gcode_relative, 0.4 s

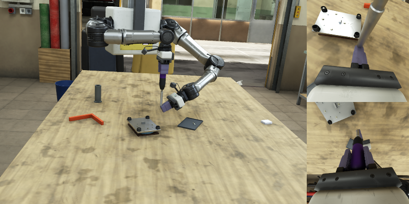R 479 4 281, 0 1 -100, -99 15 0, 32. L 479 22 77, -3 -88 -48, -100 4 1, 0. Base. Camera 1943 -690 633, -87 39 -31, 39 92 6

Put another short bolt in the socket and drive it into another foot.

T1 G91 G1 X0.2 Y0.0 Z-1.5 A0.0 B0.0 C0.0 S0.0
T2 G91 G1 X-0.3 Y-0.1 Z-0.8 A0.1 B0.1 C0.0 S13.0
